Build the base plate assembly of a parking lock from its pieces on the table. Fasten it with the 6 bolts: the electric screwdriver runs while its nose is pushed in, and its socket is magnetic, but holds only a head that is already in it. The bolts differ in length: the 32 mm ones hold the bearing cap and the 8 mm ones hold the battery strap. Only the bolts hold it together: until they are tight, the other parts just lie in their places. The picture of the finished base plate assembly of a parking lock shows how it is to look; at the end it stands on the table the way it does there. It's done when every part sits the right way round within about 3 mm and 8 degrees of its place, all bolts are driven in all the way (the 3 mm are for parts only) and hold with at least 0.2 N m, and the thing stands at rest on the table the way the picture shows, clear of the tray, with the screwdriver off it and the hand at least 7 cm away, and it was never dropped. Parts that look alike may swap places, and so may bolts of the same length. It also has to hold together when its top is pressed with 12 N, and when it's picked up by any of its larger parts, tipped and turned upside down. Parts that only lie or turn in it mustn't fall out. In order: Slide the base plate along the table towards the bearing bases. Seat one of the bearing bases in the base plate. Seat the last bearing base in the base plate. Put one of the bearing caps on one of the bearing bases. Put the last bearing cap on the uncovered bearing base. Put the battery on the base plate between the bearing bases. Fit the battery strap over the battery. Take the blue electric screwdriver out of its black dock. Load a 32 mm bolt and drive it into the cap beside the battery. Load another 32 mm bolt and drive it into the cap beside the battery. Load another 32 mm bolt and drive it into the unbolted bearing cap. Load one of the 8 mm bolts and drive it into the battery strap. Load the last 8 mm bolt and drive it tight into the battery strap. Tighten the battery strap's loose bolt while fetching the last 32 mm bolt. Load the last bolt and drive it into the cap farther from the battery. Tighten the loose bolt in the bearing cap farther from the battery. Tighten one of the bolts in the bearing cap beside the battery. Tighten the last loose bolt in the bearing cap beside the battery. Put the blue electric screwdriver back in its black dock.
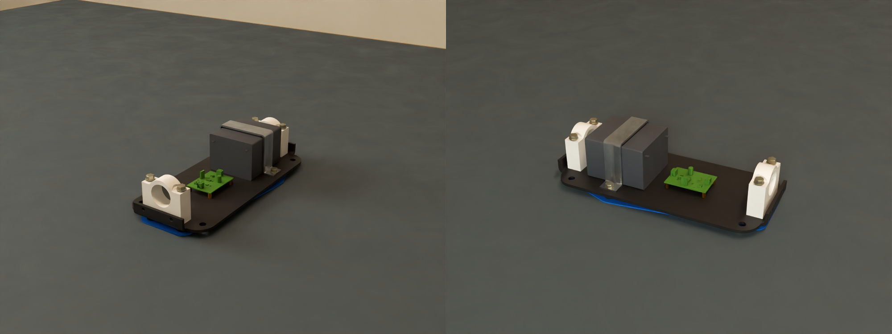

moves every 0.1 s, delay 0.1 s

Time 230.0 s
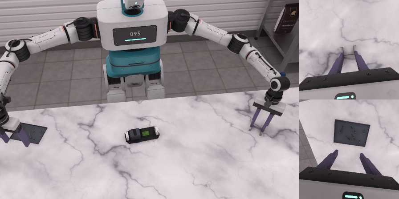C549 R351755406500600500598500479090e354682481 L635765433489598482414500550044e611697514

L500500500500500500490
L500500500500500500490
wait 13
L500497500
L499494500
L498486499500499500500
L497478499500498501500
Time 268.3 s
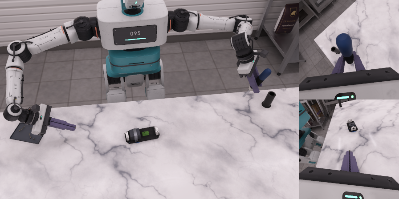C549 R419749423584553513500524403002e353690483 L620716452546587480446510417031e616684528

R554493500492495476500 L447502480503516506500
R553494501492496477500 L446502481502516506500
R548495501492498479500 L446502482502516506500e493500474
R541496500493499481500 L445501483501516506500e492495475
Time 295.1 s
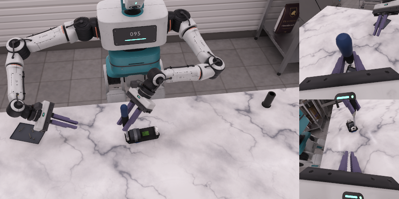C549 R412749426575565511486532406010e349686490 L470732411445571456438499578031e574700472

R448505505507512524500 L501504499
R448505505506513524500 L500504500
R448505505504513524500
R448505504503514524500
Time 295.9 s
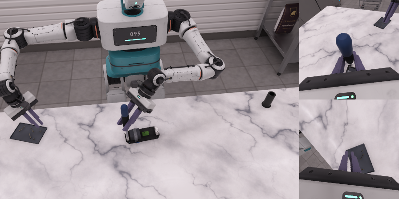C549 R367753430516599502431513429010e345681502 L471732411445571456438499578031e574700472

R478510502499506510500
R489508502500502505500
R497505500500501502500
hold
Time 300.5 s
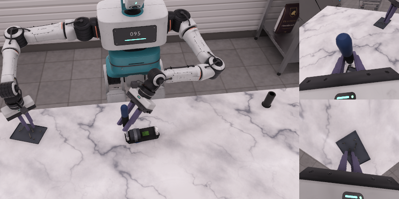C549 R357760430500600500422500437013e345681503 L471732411444571456438499578031e574700472

R500510499
R500506500
R500503500
hold
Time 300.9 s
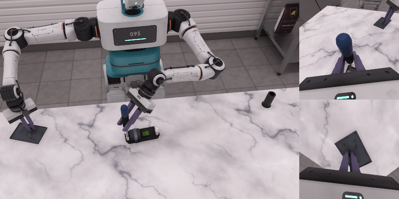C549 R357764430500600500423500436007e345682502 L471733411445571456438499578031e574700472

hold
hold
hold
hold
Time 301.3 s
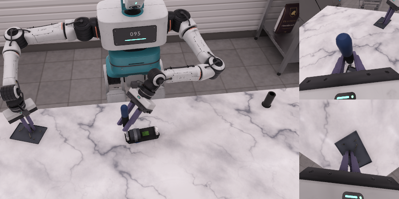C549 R357764430500600500423500436007e345682502 L471733411445571456438499578031e574700472

hold
R500501500500500500493
hold
hold
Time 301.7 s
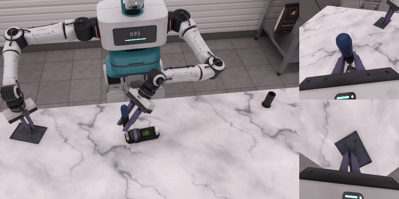C549 R357764430500600500423500436007e345682502 L471733411445571456438499578031e574700472

hold
hold
hold
hold
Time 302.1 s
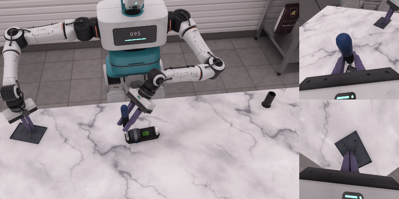C549 R357764430500600500423500436002e345682502 L471733411445571456438499578031e574700472

hold
hold
hold
hold
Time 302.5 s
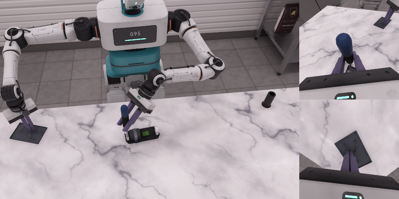C549 R357764430500600500423500436002e345682502 L471733411445571456438499578031e574700472

hold
L500493499
L500475498
L499469497
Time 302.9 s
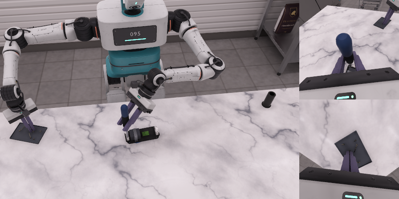C549 R357764430500600500423500436002e345682502 L471729411445571456437499578031e574698471

L499481499
hold
hold
hold
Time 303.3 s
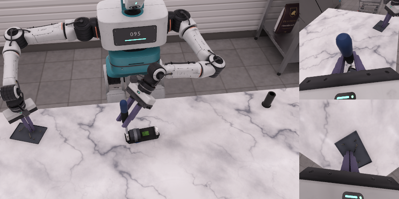C549 R357764430500600500423500436002e345682502 L471724410445571456437499578031e573696471

hold
hold
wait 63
R500500500
R500497500 L497498501500499500500
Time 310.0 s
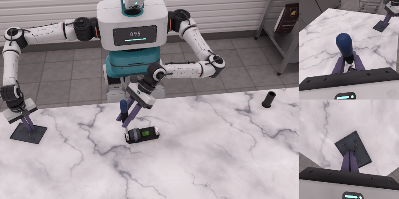C549 R357764430500600500423500436002e345682502 L471724410445571456437499578031e573696471

R501493500 L492495503500498500500
R503486500500499499500 L484490506500496500500
R506480500500498497500 L477486509500494499500
R515479499501495492500 L470483513499493499500
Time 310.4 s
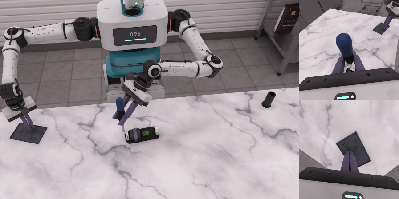C549 R358758430502600500424502435002e345681503 L464721413448571453433499574031e567694468

R526482498501492488500 L468482515499492500500
R537488497501489483500 L473486512500493501500
R544493497501486479500 L480491509500495501500
R548496496499485477500 L488496505
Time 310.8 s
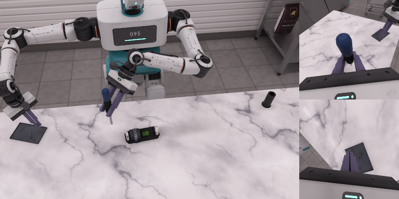C549 R371753429522598503435517426002e345681502 L453715418452571448426500567031e557690464

R550496496498486476500 L494499502500499500500
R550496496497487476500
R550496496495487476500 L500499500
R550495497494488476500
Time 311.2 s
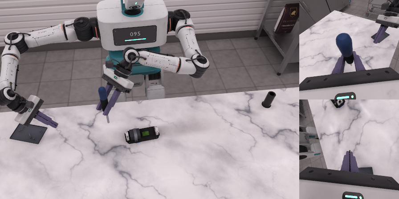C549 R395751427557582509466533412002e347684495 L450715419453571447425499566031e553689463

R550495496493489476500
R550496497492489476500
R550497497491490476500e508511484
R551497497490492475500
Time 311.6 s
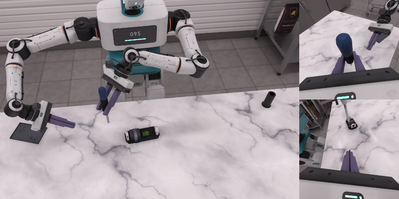C549 R417750426581557513494530405002e350689488 L450715419453571447425500566031e553689463

R551495496490493475500
R552495496489494476500
R552495496489496476500
R547495496490497478500
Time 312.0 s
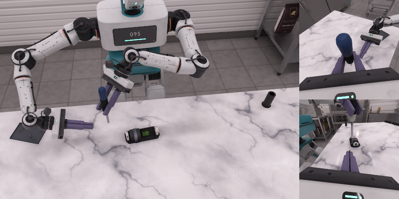C549 R440748424596526514511513401002e357700480 L450715418453571447425499566031e553689463

R539495497491498481500
R527496498494499487500
R516498500497500493500
R507499500
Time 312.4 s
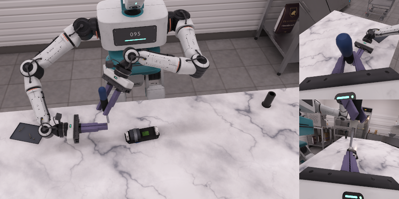C549 R453746423599507515515501401002e363708476 L450715418453571447425499566031e553689463

hold
R500500500499500500500
hold
hold
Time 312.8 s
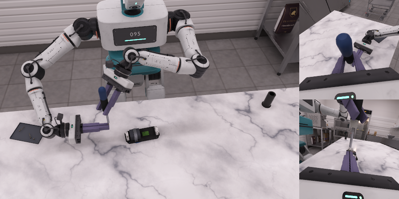C549 R454746423599506515515499401002e363709475 L450715419453571447425499566031e553689463

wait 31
L500500501
L499505500
L497509499
L497507500
hold
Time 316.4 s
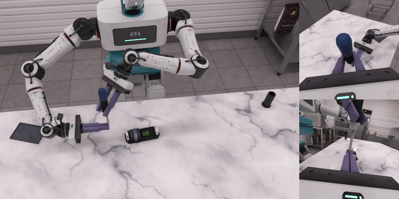C549 R454746423599506515515500401002e363709476 L450717418453571447425499566031e553691463

R500499501
hold
hold
hold
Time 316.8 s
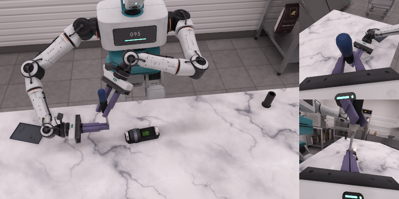C549 R454746423599506515515500401002e363708476 L450718418453571447425499566031e553691463

hold
L501499500
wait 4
R500500500
L500499501
hold
L500500502
hold
hold
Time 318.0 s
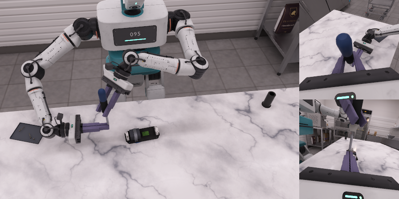C549 R454746423599506515515500401002e363708476 L450718419453571447425500566031e553691463

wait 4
L500501500e501497500
L500502501
L500503501
L500504501
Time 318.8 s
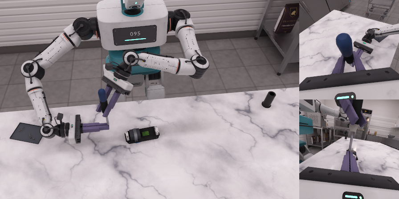C549 R454746423599507515515500401002e363708476 L450718419453570447425500566031e553690463

L500506501
L500507501
L500507501
L500506501
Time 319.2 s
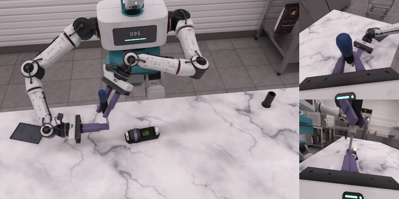C549 R454747423599507515515500401001e363708476 L450720419453570447425500566030e553691463

L500505501
hold
hold
L500503501
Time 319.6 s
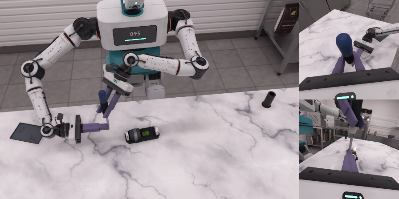C549 R454747423599507514514500401000e363708476 L450720419453570447425500566030e553691463

L500500501
L500498500
hold
hold
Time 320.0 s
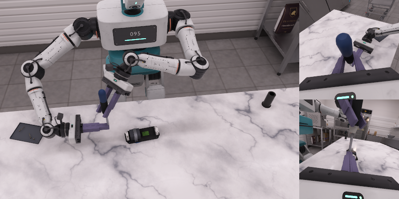C549 R454746423599507515515499401000e363708476 L450719419453570447425500566030e553691463

hold
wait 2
R500499500500500500540
R500499500500500500540
R500499500501500499540
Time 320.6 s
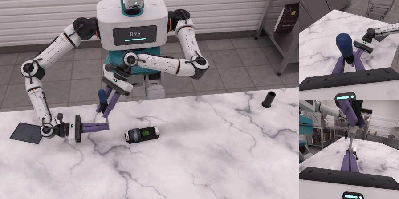C549 R454746423599507515515499401002e363708476 L449719419453570447425500566030e553691463

R500499500501500499540
R500499500500500500540
R500502500500500500540
R500502500500500500540
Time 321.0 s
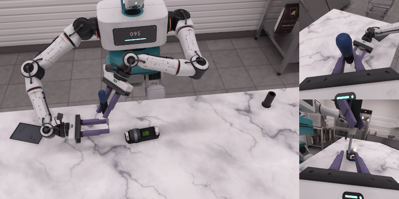C549 R454746423599506515515500401065e363708475 L449720419453571447425499566030e553691463

hold
hold
L500496500
L501494500
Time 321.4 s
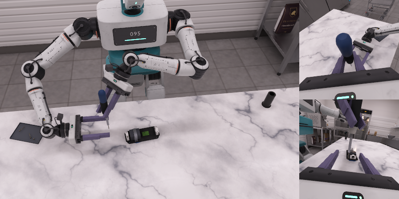C549 R454746423599506515515500401085e364708475 L449720419453571447425499566030e553691463

L501495500
L500497500
hold
hold
hold
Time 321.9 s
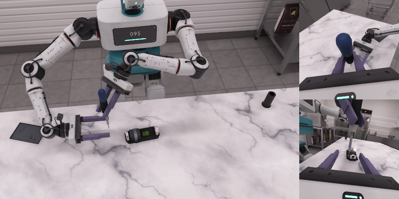C549 R454746423599506515515500401085e364708475 L449718419453571447425499566030e553690463

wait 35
L503499500
L508499500500502500500
L517499500500504500500
L525499501500506500500
L531501501500508500500
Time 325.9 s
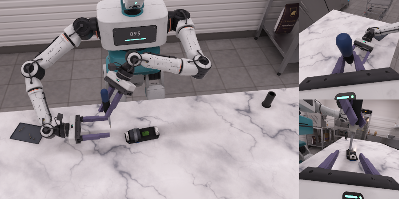C549 R454746423599506515515500401085e364708475 L453718419451571449427500568030e557691464

L532503500500509500500
L527506499501507500500
L519508499500504499500
L510508500500502499500
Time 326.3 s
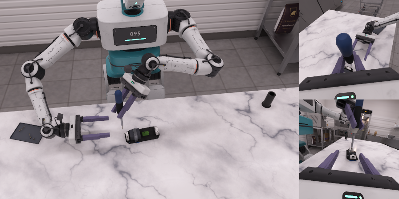C549 R454746423599506515515500401085e364708475 L466720419445571455436499577030e572694470

L503506500500501500500
hold
L500500500
hold
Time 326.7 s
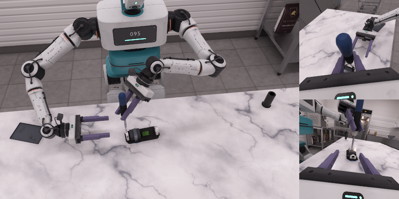C549 R454746423599506515515500401085e364708475 L469723418445571456437500578030e574696471

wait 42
L501500500
L501501500
L501502500
L501503500
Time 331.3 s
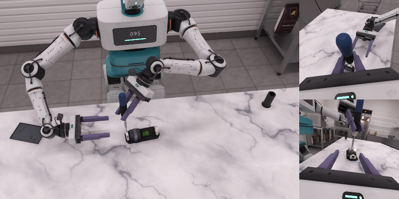C549 R454746423599506515515500401085e364708475 L469723418445571456437500578030e574696471

L500503500
L500502500
hold
hold
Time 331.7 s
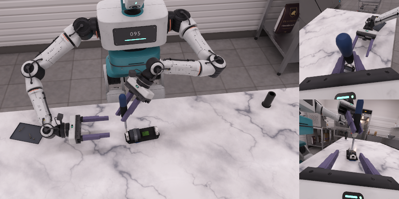C549 R454746423599506515515500401085e364708475 L469724418445571456437500578030e575697471

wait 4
L500500500
L500501500
L500502500
L500502500
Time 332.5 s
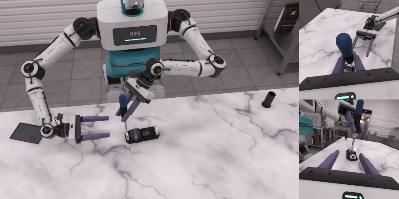C549 R454746423599506515515500401085e364708475 L469725418445571456437500578030e575697472

L500502500
L500501501
L501501501
hold
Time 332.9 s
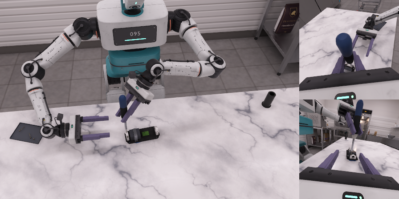C549 R454746423599506515515500401085e364708475 L469726418445571456437500578030e575698472

L500499500
hold
hold
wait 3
L500501500
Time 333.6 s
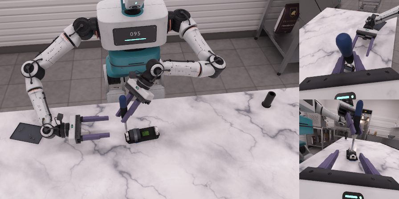C549 R454746423599506515515500401085e364708475 L469726418445571456437500578030e575698472

L500503501
L500504501
L500504501e502499500
L500505501
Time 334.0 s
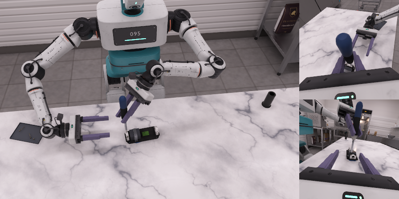C549 R454746423599506515515500401085e364708475 L469728418445571456437500578030e575699472

L501504500
L501503500
L500504500
L500504500
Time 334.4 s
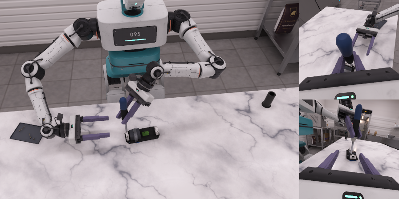C549 R454746423599506515515500401085e363709475 L469730418445571456437500578030e575699472

L500504501
L500503501
hold
L500501500
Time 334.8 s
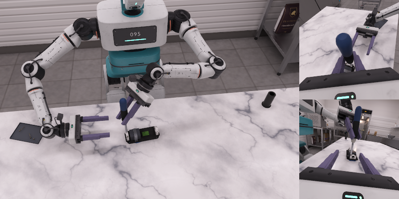C549 R454746423599506515515500401085e363709475 L469731419445571455437500578030e575700473

hold
hold
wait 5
R499500500500500500460
R496500500502501502460 L500503500
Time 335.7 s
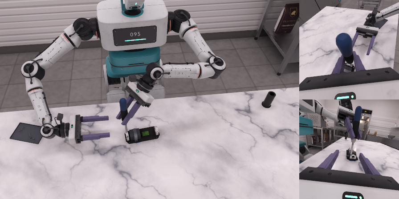C549 R454746423599506515515500401085e363709475 L469731418445571456437500578030e575700472

R491501500505501505460 L499505500
R481502500509501511500e490481504 L500505500
R470503499514503517460
R460503498519505522466 L500504500
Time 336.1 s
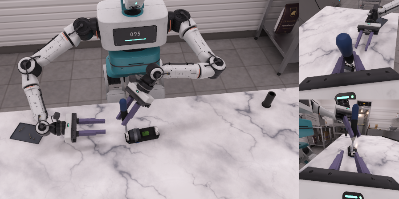C549 R447747423598517514512512401045e361705477 L469732418445571456437500578030e575700473

R454504498522507526500
R452504498522510527500
R452505498521513527500 L499503500
R451505499519515527500 L498504500
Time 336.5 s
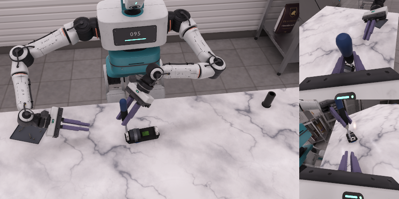C549 R425748422584553512483546413011e353690484 L469732419445571455437500578030e575700473

R450505499518516527500
R451505499517518526500 L499503499
R452506498516520526500 L500504499
R452506498513522526500
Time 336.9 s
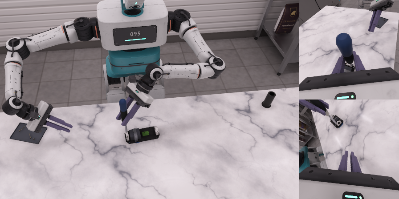C549 R406750422564577509447552433011e350686488 L469732418445571456437500578030e575700473

R451506499511524526500
R450506499509525525500
R449505498507525525500 L500503500
R451505498504525524500 L500500501
